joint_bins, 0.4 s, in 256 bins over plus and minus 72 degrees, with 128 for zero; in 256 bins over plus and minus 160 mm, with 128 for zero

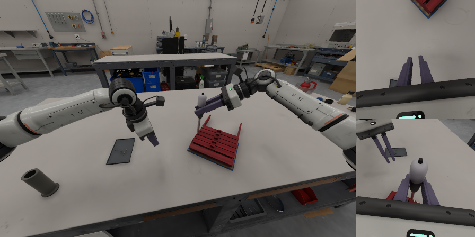R joints 80 34 -64 66 -62 70 -54, 617 -70 179, 14 82 -56, 99 -17 0, 29. L joints 85 38 -76 104 -102 86 1, 517 117 83, 27 -16 -95, -87 -45 -17, 19. Torso joints 227. Base. Camera 158 3 453, 82 3 -57, 4 -100 0

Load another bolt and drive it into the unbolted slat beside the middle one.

130 128 128 127 128 129 129 39 132 136 127 122 141 137 169 21 121 128 128 128
